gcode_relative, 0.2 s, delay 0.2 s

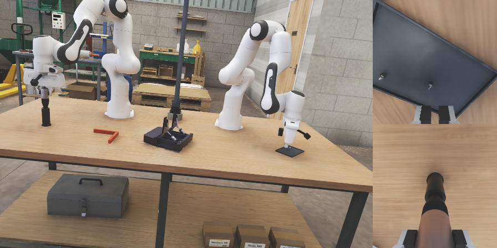R 372 -677 181, 0 0 -100, -1 -100 0, 37. L 400 618 40, 0 0 -100, 96 -27 0, 8. Camera 1781 46 527, -95 2 -30, -1 99 10

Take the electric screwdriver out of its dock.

T1 G91 G1 X-0.7 Y0.3 Z33.6 A0.0 B0.0 C0.0 S26.8
T2 G91 G1 X0.0 Y0.0 Z0.0 A0.0 B0.0 C0.0 S8.4
